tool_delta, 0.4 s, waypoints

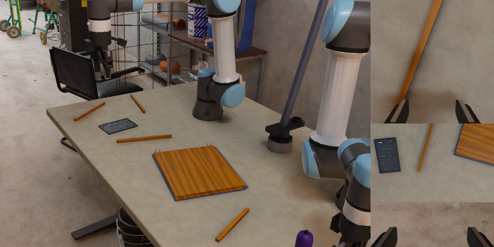R -279 453 1370, 1 100 0, 55 0 -83, 85. L 427 725 754, -1 100 0, -79 0 -62, 61. Camera 1547, 2 43 90, 100 -4 0

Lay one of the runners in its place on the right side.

R500500500 L512471505500501530477
